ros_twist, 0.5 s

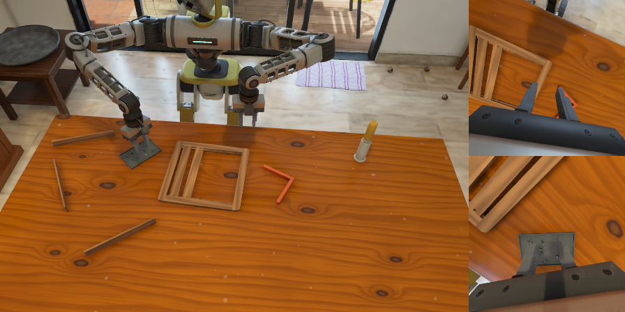R 433 -213 72, 11 7 -99, 85 -53 5, 36. L 386 197 193, 0 -1 -100, -12 99 -1, 36. Base. Camera 1367 229 1171, -64 -5 -77, -8 100 0

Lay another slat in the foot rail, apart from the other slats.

right_twist: {linear: {x: 0.008, y: -0.125, z: 0.004}, angular: {x: 0.19, y: 0.03, z: -1.19}}
right_gripper: {position: 0.036}
left_twist: {linear: {x: 0.000, y: 0.000, z: 0.000}, angular: {x: 0.00, y: 0.00, z: 0.00}}
left_gripper: {position: 0.036}
cmd_vel: {linear: {x: 0.000, y: 0.000}, angular: {z: 0.000}}
